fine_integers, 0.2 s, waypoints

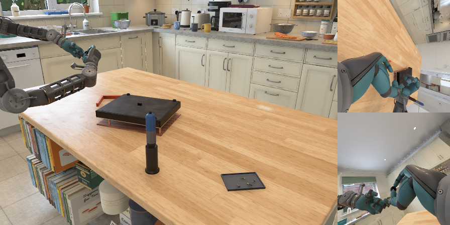R 524 3 256, 0 100 -2, 70 1 71, 5, tips 17 32 106, 18 60 108, 7 45 64, -10 42 57. L 516 76 255, 0 -100 0, -71 0 71, 17, tips 17 -25 106, 17 -69 107, 6 -44 74, -10 -40 66. Base. Camera 74 -1481 521, 51 77 -38, 84 -55 -1
52449,301,25555,-7299,-17802,-17503,480,1749,3248,10640,1809,5983,10788,661,4471,6438,-980,4200,5747,51610,7647,25541,14821,-6106,6182,1668,1742,-2474,10644,1715,-6925,10744,645,-4359,7369,-986,-4009,6566,0,0,0

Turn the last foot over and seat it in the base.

51951,-2035,24922,-7142,-18825,-16876,43,1756,3522,10481,1887,5557,10604,663,4445,6501,-975,4121,5811,51594,7559,25584,14774,-6229,6215,1663,1735,-2456,10644,1712,-6812,10735,646,-4360,7380,-988,-4005,6463,42,13,-4
